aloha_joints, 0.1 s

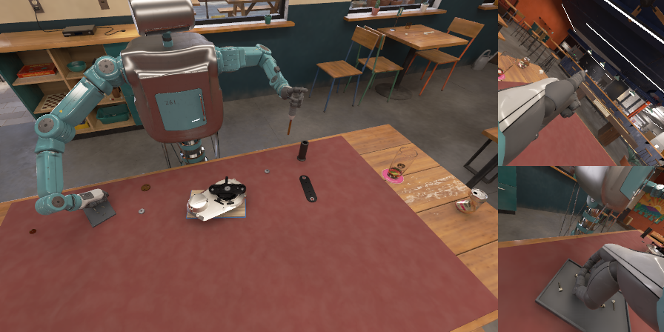R joints 52 55 -73 55 109 -93 -122, 332 -431 -3, -26 -7 -96, -47 88 7, 0, tips 18 41 105, 19 54 107, 7 45 64. L joints -66 42 58 140 111 5 46, 364 413 368, 77 -64 1, -64 -77 -1, 0, tips 65 -95 79, 22 -45 78, 5 -44 76. Torso joints 314. Base. Camera 1103 17 850, -67 21 -71, 29 96 1
[-1.159, 0.739, 1.013, 2.443, 1.931, 0.086, 0.800, 0.00, 0.065, -0.095, 0.079, 0.022, -0.045, 0.078, 0.005, -0.044, 0.076, 0.911, 0.953, -1.276, 0.956, 1.898, -1.621, -2.125, 0.00, 0.018, 0.041, 0.105, 0.019, 0.054, 0.107, 0.007, 0.045, 0.064, 0.314, 0.000, 0.000, 0.000]

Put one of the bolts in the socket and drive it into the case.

[-1.191, 0.750, 1.030, 2.449, 1.945, 0.105, 0.797, 0.00, 0.064, -0.096, 0.079, 0.023, -0.044, 0.073, 0.005, -0.045, 0.072, 0.911, 0.956, -1.276, 0.958, 1.895, -1.620, -2.125, 0.00, 0.017, 0.042, 0.104, 0.020, 0.051, 0.106, 0.007, 0.044, 0.066, 0.314, 0.000, 0.000, 0.000]
